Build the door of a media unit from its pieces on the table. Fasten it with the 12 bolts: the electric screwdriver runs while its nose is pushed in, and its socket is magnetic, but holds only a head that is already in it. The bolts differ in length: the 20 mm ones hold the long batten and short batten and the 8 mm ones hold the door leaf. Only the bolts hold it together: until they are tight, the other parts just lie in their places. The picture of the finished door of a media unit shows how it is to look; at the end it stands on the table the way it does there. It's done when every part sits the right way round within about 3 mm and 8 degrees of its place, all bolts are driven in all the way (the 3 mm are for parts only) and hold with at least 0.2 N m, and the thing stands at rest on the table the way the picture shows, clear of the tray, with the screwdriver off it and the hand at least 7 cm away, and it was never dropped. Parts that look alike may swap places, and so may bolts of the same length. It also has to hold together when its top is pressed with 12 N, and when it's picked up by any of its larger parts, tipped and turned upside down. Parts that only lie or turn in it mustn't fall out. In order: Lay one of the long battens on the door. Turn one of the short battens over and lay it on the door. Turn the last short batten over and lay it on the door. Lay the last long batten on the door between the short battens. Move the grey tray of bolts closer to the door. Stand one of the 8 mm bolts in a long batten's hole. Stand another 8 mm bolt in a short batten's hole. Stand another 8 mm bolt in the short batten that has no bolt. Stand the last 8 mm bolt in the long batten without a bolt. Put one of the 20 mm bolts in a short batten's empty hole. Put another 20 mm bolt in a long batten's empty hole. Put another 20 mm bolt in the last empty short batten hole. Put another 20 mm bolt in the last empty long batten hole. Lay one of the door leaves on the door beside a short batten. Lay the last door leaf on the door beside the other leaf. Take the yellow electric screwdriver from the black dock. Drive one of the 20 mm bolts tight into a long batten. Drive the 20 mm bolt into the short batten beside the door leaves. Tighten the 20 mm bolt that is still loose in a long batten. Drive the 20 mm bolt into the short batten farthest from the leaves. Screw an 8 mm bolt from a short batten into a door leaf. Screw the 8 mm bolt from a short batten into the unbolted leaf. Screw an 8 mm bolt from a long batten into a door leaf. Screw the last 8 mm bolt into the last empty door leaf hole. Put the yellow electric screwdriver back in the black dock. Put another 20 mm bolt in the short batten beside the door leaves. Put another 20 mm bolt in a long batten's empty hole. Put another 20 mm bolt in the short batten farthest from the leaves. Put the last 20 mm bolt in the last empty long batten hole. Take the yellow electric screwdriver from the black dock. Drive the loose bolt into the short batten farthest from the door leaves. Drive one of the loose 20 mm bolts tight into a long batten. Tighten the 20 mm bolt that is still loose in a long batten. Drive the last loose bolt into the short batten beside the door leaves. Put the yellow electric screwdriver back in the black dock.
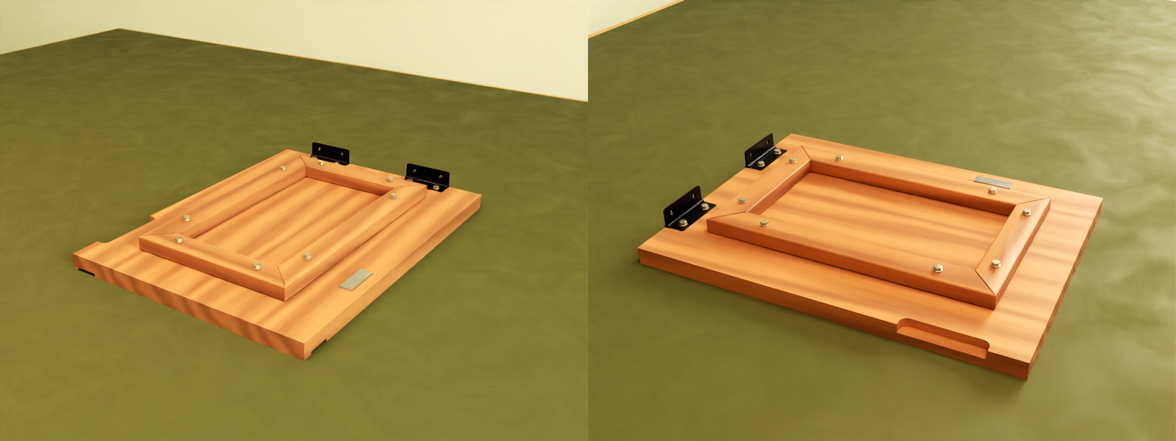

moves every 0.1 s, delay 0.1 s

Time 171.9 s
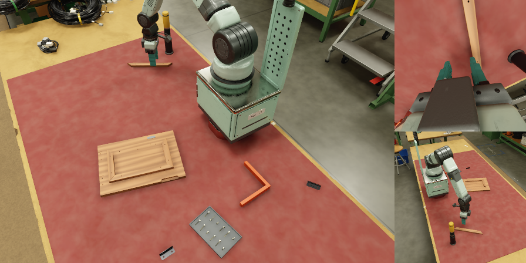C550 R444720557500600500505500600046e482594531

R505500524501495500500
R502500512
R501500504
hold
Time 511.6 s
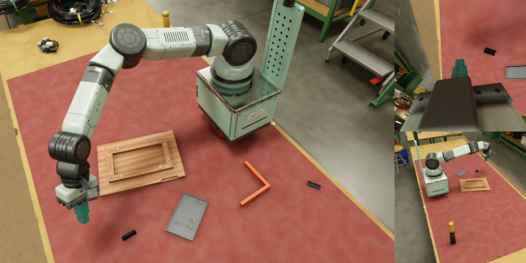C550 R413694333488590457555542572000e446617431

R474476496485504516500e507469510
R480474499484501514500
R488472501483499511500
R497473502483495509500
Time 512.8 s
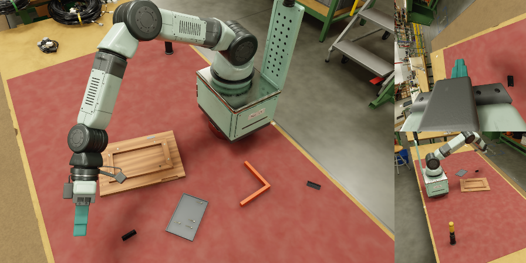C550 R429679315500561421444566551000e460597421

R541519497510462522500
R536522505512464521500e514502480
R534523510514464520500
R524522515514467518500e514501482
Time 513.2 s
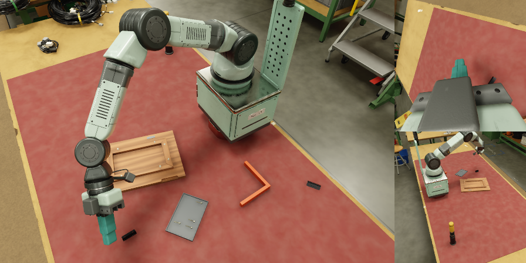C550 R444688316517576437409536518000e466597413

R519521518515469517500
R512519521515472517500e514501485
R508516521515474516500
R501514521515477514500
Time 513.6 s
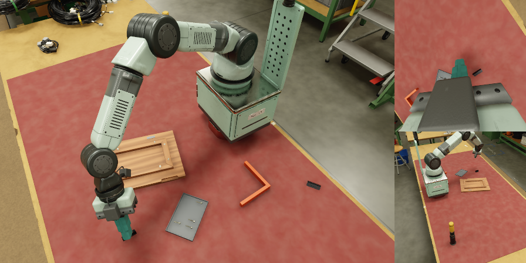C550 R450695324518591462402512483000e472597407

R496514521515478514500e512504486
R488519523515480514500
R482524523514483512500
R481526520513487509500e506518484
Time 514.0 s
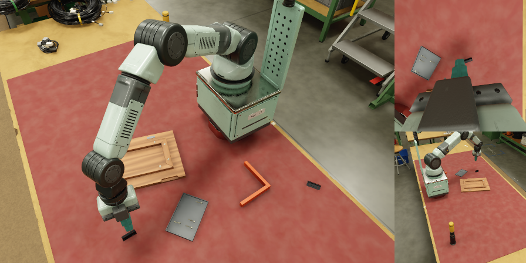C550 R447702332509598484409501459000e475599402

R482523516510491506500
R487518512507493505500
R489513510505495504500e504510492
R494508505503497503500
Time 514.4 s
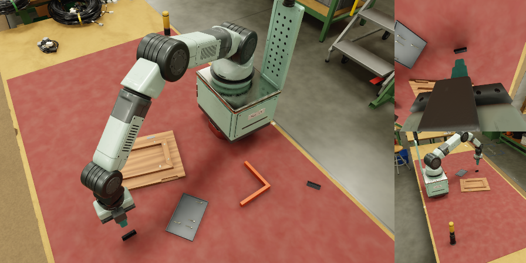C550 R440711339501600498416500447000e477607397

R497504502502498501500
hold
R500500500500500500500
hold
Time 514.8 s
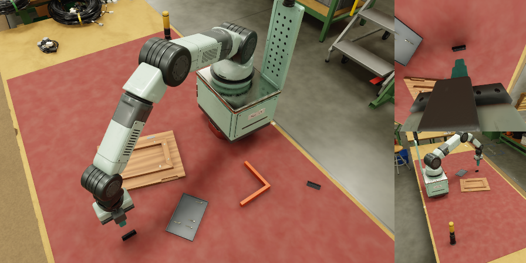C550 R439712340500600500416500445000e477608396

hold
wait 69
R500501500500500500517
R501507499
R502513498500500500538
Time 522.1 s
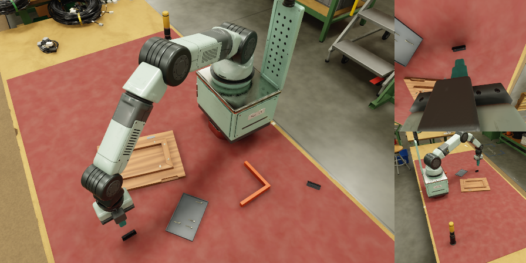C550 R439713339499600500416499445003e477609396

R504517497
R504518496500500500539
R504519497
R503518498500500500513
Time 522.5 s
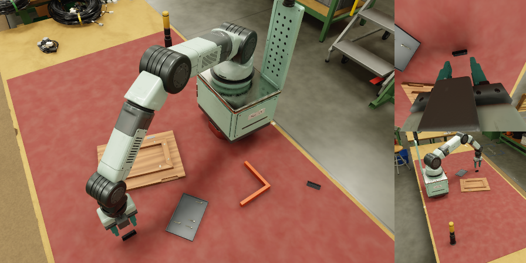C550 R441720338500600500416500445057e477614394

R502516499
R502514499
R501516499
R500515499
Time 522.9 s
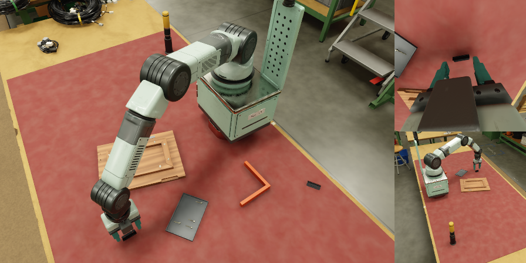C550 R441727338500600500416500445059e477619392

R500514500
R500511500500500500503
R499511500
R499510500500500500496
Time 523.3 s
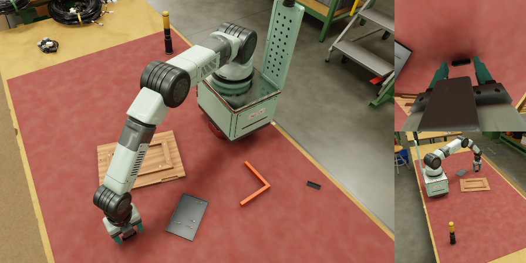C550 R441732338500600500416500445062e476623391

R499505500
hold
hold
R500500500500500500460
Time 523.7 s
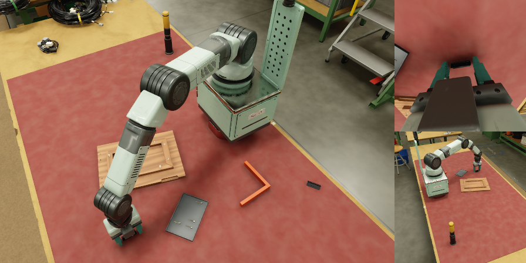C550 R441733338500600500416500445058e476624391

R500500500500500500460
R500500500500500500460
R500500500500500500490
R500500500500500500490
R500500500500500500490
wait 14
R500498500
R499488500
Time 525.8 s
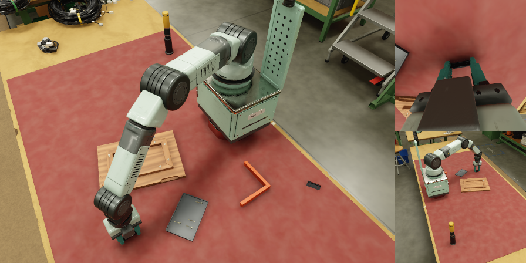C550 R441733338500600500416500445045e476624391

R498478501500501500500
R497472503500504500500
R495473508501509500500
R489477516501517500500
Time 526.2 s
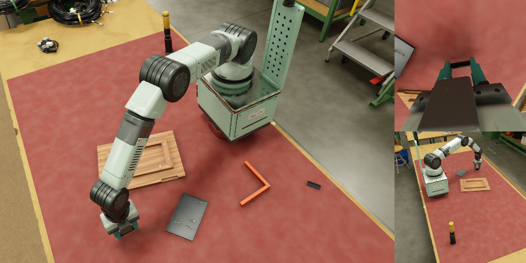C550 R440723339499600500413500451045e477616393

R483483524501526500500
R480488529501532500500
R478491532502535499500
R477495533502536499500
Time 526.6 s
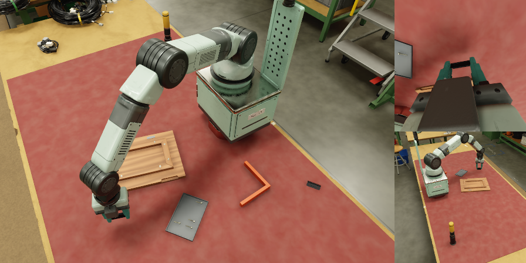C550 R433718349500600501401500485045e475610397

R477496533502536499500
R477498535502537499500
R478499533501535499500
R476502533501536499500e490502508
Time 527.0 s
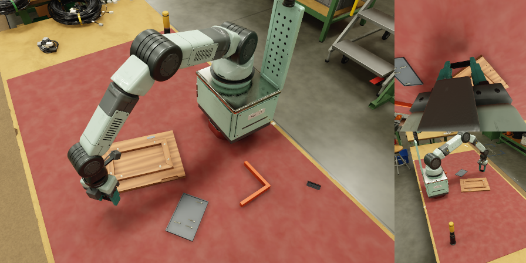C550 R423716363503600503407501538045e472607401

R475504532501536499500
R476506532501536498500
R478507533500535498500
R480507532500534499500
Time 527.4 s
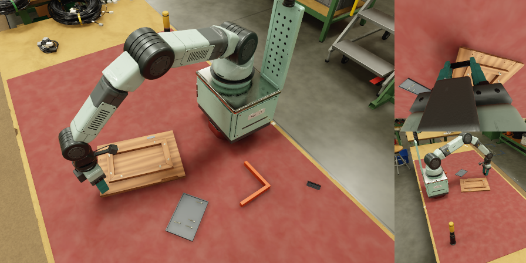C550 R412719378507600501444503583045e465609407

R482509528500531499500
R489515518500521499500
R496521508500510500500
R500520500500503500500
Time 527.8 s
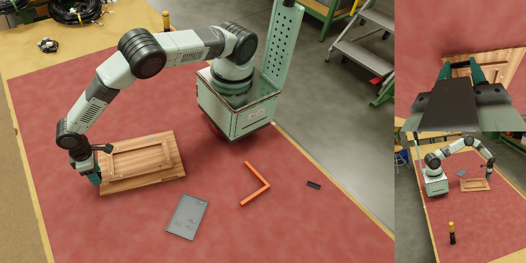C550 R407725387508600499473503596045e460613409

R500515499
R500508499
R500503500
hold
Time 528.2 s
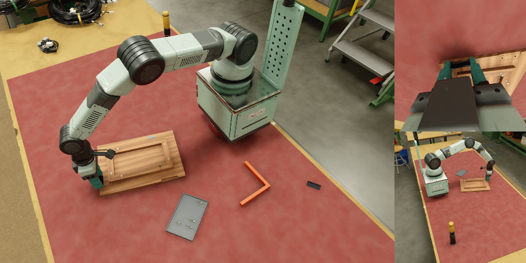C550 R407729386508600499474503596045e460617409

R500500500
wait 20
R499500499
R499501499500500501500
R499502499
R500502499
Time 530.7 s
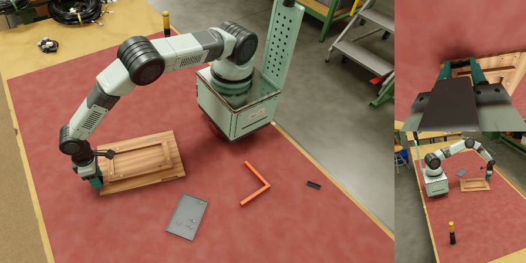C550 R407729386507600499474503596045e460617409

R500502500
R500502500
R500502500
hold
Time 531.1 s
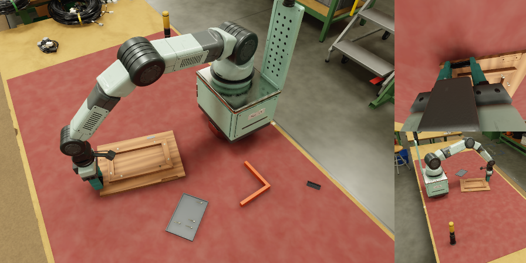C550 R407730386507600499474503596045e460618409

R500501500
R500502501
R500502502
R500503503
R499502503
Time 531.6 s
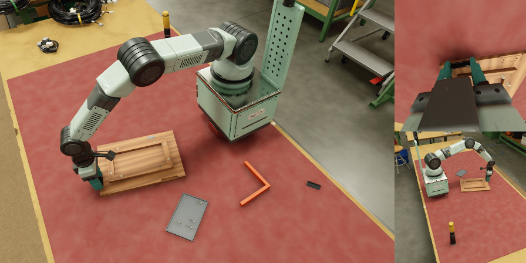C550 R407730386507600499474503596045e459618409

hold
R500502502501500500500
hold
R500501501502500501500
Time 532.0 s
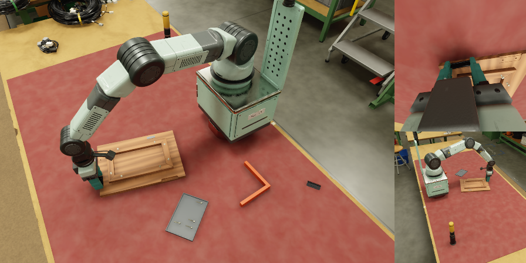C550 R407730386507600499474503596045e459618409

R500502501503500501500
R501502500
hold
R502501501
